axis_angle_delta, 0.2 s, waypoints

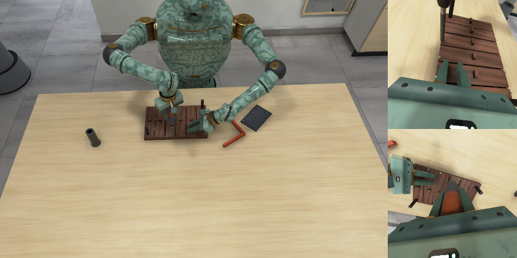R 581 -117 192, 0 0 -100, 50 -87 0, 34. L 548 -34 48, -6 -80 -60, -100 8 0, 20. Base. Camera 1361 -21 1190, -58 0 -82, 2 100 -1

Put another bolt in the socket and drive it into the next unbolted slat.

right position: 0.1 -0.1 -0.7; rotation: 0.60 -0.80 -0.06 0.3; gripper: 0.0
left position: 0.0 0.0 0.0
base: 0.0 0.0 0.0
